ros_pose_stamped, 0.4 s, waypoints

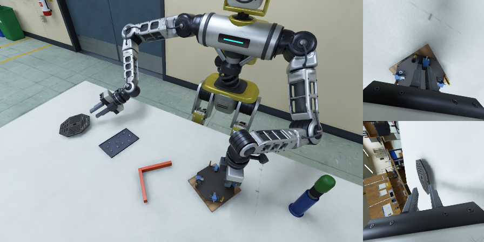R 419 -502 61, 65 -60 -47, -34 32 -88, 27. L 446 161 48, 1 0 -100, 96 29 1, 11. Base. Camera 842 157 658, -66 -32 -68, -47 88 4
right_pose: {position: {x: 0.4191, y: -0.5021, z: 0.0611}, orientation: {x: -0.344, y: 0.785, z: -0.473, w: 0.207}}
right_gripper: {position: 0.0274}
left_pose: {position: {x: 0.4464, y: 0.1609, z: 0.0478}, orientation: {x: 0.595, y: 0.804, z: 0.002, w: 0.002}}
left_gripper: {position: 0.0106}
base: {forward: 0.0000, left: 0.0000, turn_left: 0.000}

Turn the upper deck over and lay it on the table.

right_pose: {position: {x: 0.4191, y: -0.5021, z: 0.0611}, orientation: {x: -0.343, y: 0.785, z: -0.472, w: 0.207}}
left_pose: {position: {x: 0.4460, y: 0.1611, z: 0.0373}, orientation: {x: 0.595, y: 0.804, z: 0.002, w: 0.002}}
left_gripper: {position: 0.0000}
base: {forward: -0.0003, left: 0.0000, turn_left: 0.000}
